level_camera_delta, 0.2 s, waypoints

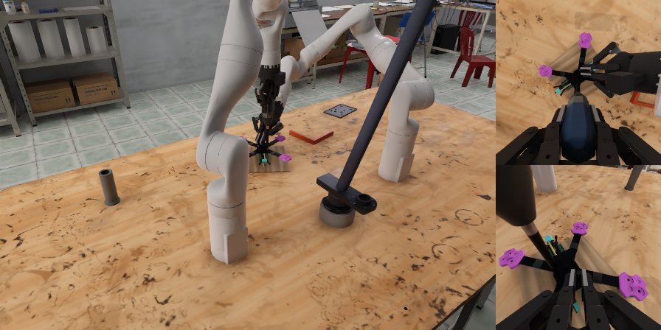R 49 600 1191, -38 64 -67, -87 0 49, 8. L 67 454 1141, 1 100 0, 55 -1 84, 34. Camera 1433, 0 52 86, 100 0 0

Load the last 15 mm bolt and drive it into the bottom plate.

R500502500500500500501 L500506500500500500490
